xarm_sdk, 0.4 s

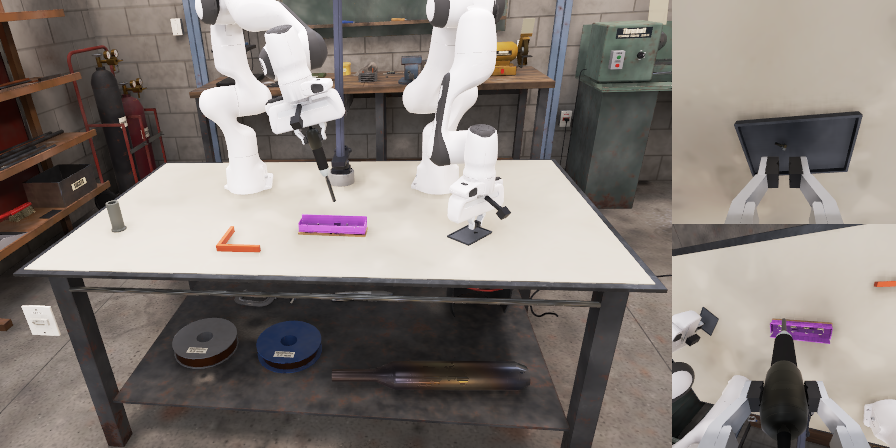R 510 -1 323, 1 24 -97, -7 -97 -24, 35. L 439 449 36, 0 0 -100, 67 -75 0, 9. Camera 1770 240 674, -89 -14 -43, -13 99 -5
right.set_servo_cartesian([510.4, -1.2, 322.7, -166.2, 0.3, -3.9])
right.set_gripper_position(374)
left.set_servo_cartesian([438.6, 448.8, 35.5, -179.9, -0.2, 41.8])
left.set_gripper_position(92)

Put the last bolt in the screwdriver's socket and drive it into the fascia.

right.set_servo_cartesian([510.4, -1.1, 323.7, -166.1, 0.3, -3.9])
right.set_gripper_position(4)
left.set_servo_cartesian([437.4, 454.0, 40.0, -179.8, 0.4, 70.0])
left.set_gripper_position(99)
